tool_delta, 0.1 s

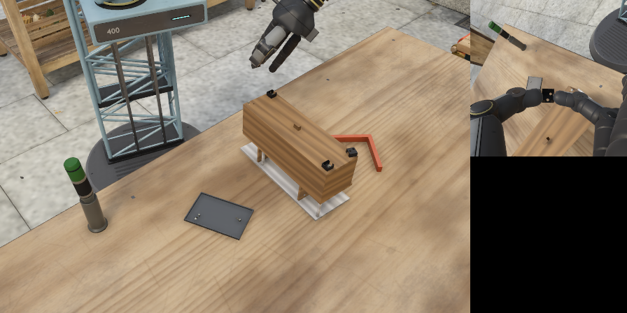R 48 590 910, -64 72 -26, 22 50 84, 15, tips 0 -21 158, 30 116 164, 0 18 160, -30 116 164. Base. Camera 1638, 0 71 71, 100 0 0

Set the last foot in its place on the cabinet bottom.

R495505509505502481497t500502499i500500500m500498499r500500500 B500500500
